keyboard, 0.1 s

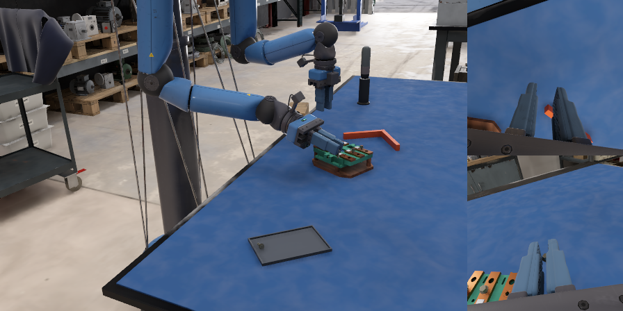R 232 459 1102, 71 27 -65, -67 1 -74, 11. L 264 462 1455, 0 100 0, 82 1 57, 22. Base. Camera 559, -2 39 92, 100 6 0

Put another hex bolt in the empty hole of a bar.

R> d7 f3 w16 k1 q3 x10
